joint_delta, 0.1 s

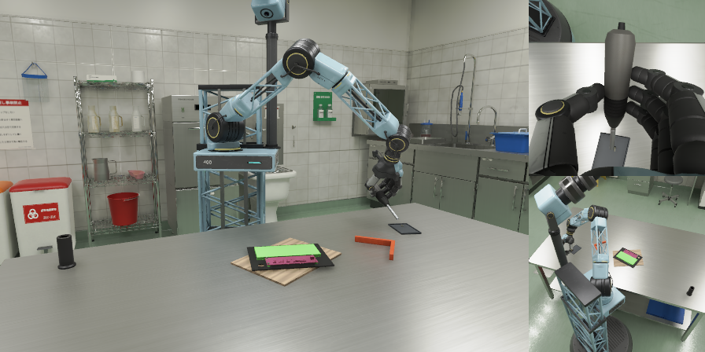R joints -49 55 34 90 2 56 -42, 155 676 119, -54 -9 -84, -37 92 14, 31, tips 0 -29 176, 30 26 177, 0 26 177, -30 25 177. Torso joints 504. Base. Camera 1651 323 444, -98 -9 -17, -9 100 0

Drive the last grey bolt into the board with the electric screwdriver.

R500517503492512482506485t500529489i500486496m500484494r500484495 B500500500
